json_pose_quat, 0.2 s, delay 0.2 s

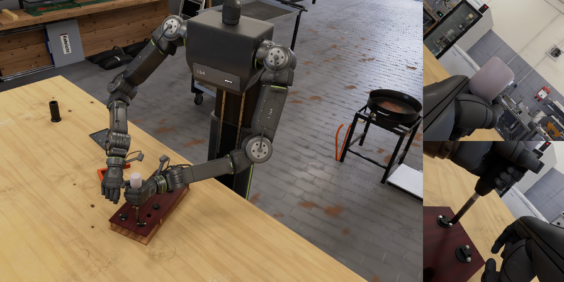R 577 -97 852, 22 13 -97, 84 48 26, 2, tips 14 28 91, 15 50 92, 5 36 62, -9 34 56, -18 33 50. L 612 -49 963, 55 -83 7, -83 -55 -12, 0, tips 30 -54 86, 16 -30 59, 5 -29 59, -7 -25 55, -18 -25 53. Base. Camera 1280 594 1787, -73 -37 -57, -50 86 8
{"right": {"position": [0.577, -0.097, 0.852], "rotation": [0.066, 0.496, 0.859, 0.112], "gripper": 0.002, "thumb": [0.014, 0.028, 0.091], "index": [0.015, 0.050, 0.092], "middle": [0.005, 0.036, 0.062], "ring": [-0.009, 0.034, 0.056], "little": [-0.018, 0.033, 0.050]}, "left": {"position": [0.612, -0.049, 0.963], "rotation": [0.309, 0.580, -0.360, 0.662], "gripper": 0.000, "thumb": [0.030, -0.054, 0.086], "index": [0.016, -0.030, 0.059], "middle": [0.005, -0.029, 0.059], "ring": [-0.007, -0.025, 0.055], "little": [-0.018, -0.025, 0.053]}, "base": [0.000, 0.000, 0.000]}

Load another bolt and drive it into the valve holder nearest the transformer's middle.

{"right": {"position": [0.577, -0.096, 0.879], "rotation": [0.067, 0.496, 0.859, 0.112], "thumb": [0.014, 0.029, 0.091], "middle": [0.005, 0.036, 0.061], "ring": [-0.009, 0.033, 0.055]}, "left": {"position": [0.611, -0.049, 0.992], "rotation": [0.307, 0.578, -0.361, 0.664], "thumb": [0.029, -0.058, 0.084], "index": [0.018, -0.039, 0.047], "middle": [0.004, -0.038, 0.049], "ring": [-0.009, -0.035, 0.043], "little": [-0.018, -0.033, 0.038]}}
